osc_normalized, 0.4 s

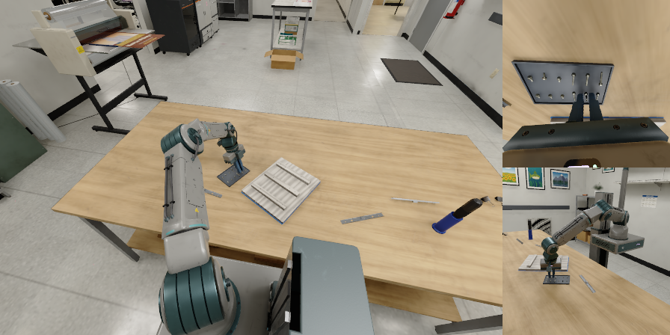R 116 -615 23, -31 16 -94, -43 -90 -1, 10. Base. Head -80 47. Camera -62 71 788, 12 -67 -73, -98 -17 0

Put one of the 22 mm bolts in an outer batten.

[0.006, 0.001, -0.027, 0.000, 0.000, 0.000, 0.82, 0.000, 0.000, 0.000, 0.000, 0.000]
